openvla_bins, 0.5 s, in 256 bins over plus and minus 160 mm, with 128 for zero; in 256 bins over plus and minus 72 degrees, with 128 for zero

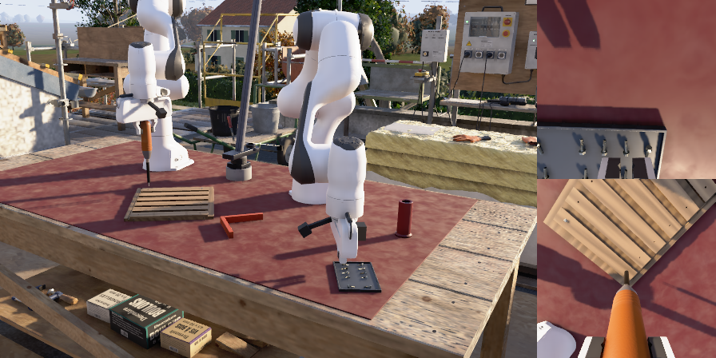R -415 -167 1819, 0 96 27, -68 20 -71, 35. L 178 185 1305, -1 96 27, -1 -27 96, 9. Camera 1341, 1 -96 -28

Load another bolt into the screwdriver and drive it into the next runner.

127 131 131 128 128 128 79 128 135 130 128 128 128 31
